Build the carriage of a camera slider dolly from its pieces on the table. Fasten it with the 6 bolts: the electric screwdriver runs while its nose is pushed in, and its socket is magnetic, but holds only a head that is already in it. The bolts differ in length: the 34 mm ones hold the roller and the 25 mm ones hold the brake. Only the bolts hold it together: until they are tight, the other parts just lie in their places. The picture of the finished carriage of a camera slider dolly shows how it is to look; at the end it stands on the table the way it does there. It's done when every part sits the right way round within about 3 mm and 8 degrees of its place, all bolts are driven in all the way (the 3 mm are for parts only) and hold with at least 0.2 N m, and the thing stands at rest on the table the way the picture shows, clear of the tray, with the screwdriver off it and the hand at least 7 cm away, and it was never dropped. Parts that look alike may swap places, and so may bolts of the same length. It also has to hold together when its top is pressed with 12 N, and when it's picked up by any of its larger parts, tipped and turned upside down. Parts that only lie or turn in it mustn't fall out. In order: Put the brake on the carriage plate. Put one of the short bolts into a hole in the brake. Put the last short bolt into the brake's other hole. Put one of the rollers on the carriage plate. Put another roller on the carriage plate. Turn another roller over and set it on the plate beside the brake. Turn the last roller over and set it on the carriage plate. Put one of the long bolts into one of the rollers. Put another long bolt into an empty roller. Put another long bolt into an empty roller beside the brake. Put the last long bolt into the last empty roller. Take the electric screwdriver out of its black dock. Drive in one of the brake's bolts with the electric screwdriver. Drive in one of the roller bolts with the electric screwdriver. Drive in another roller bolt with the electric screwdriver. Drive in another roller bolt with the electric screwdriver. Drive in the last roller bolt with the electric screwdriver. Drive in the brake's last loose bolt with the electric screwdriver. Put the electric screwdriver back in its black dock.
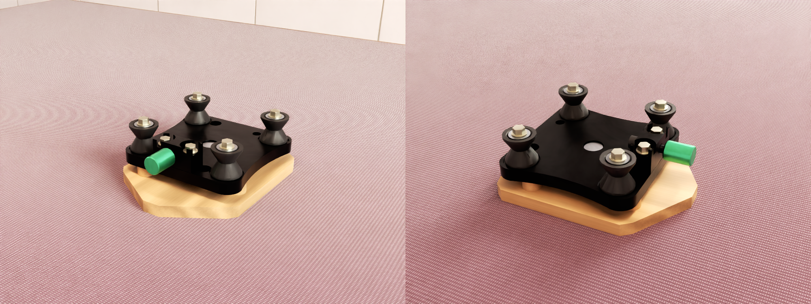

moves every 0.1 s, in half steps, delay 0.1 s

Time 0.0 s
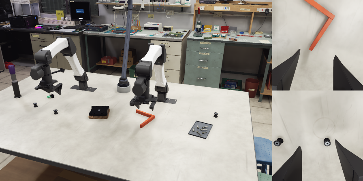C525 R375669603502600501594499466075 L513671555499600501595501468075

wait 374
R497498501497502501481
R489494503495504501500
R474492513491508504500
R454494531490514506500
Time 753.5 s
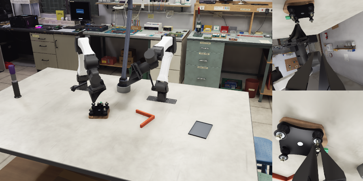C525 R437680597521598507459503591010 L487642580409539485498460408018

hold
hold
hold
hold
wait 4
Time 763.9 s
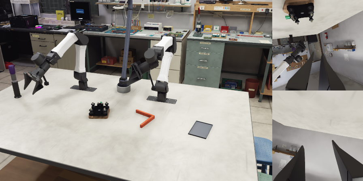C525 R329664609447551432585536462062 L487642580409539485498460408018

R414440614435570508500
R424438618435568513500
R432434623435566515500
R442434630438564519500
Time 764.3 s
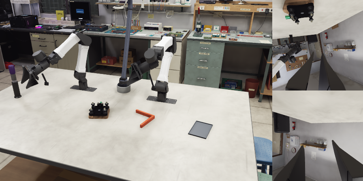C525 R317660626426535442567523429062 L487642580409539485498460408018

R448444632444560520500
R453462623452554518500
R453472600463544515500
R448472572473532514500
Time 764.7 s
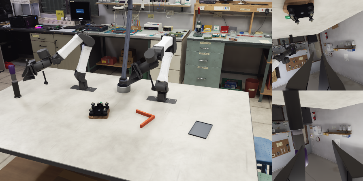C525 R309654644410518460542508410062 L487642580409539485498460408018

R450472545481520512500
R456482523488512509500
R467488508
R476480502
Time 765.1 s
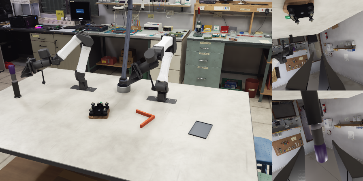C525 R303653654405512471530501404062 L487642580409539485498460408018

hold
hold
hold
hold
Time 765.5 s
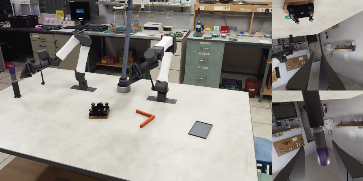C525 R302654654405512471529500404062 L487642580409539485498460408018

hold
hold
hold
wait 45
R487478499496502507488
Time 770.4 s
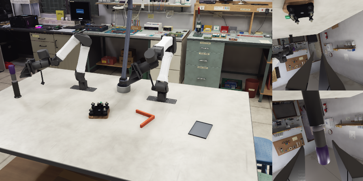C525 R302653654405511471529500404062 L487641580409539485498460408018

R484480495496500507500
R479480488
R469484477494498506500
R460486469494496506500
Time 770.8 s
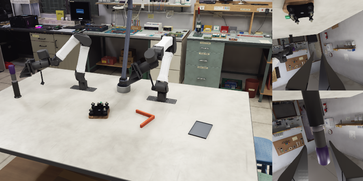C525 R301654653405511471529500404050 L487641580409539485498460409018

R450486466
R448488467494496506500
R448486467
R452484472
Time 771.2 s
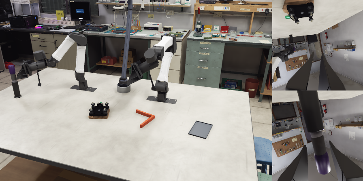C525 R296656650405512470530500405050 L487641580409539485498460409018

R456484476494498506500
R462482478
R471482483
R478482487
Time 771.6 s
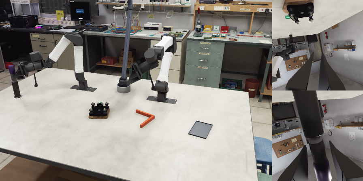C525 R291657648405512470531499405050 L487641580409539485498460409018

hold
hold
hold
R487482490494498506460
R487482490495498504460
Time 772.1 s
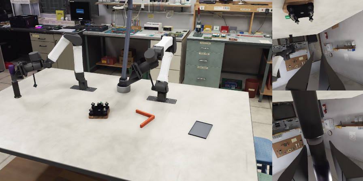C525 R290656648405512470531499405050 L487641580409539485498460409018

R487482490495498504460
R489482487495498504490
R489482487495498504490
R489482487495498504490
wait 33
R489480487 L500490504499502502494
R492454490496498511500 L499492497508494502500
